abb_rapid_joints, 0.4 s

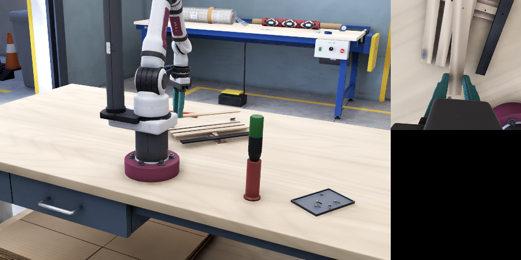R joints -11 19 127 -6 41 29, 291 67 103, -4 4 -100, -54 -84 -1, 25. Camera -1171 -719 600, 85 42 -32, 44 -90 2
MoveAbsJ [-10.8,19.2,127.5,-5.9,40.8,29.4], vmax, fine, tool0;
g_MoveTo 25.3;

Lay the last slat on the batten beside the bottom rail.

MoveAbsJ [-3.8,25.4,130.3,-3.6,30.1,33.2], vmax, fine, tool0;
g_MoveTo 0.3;
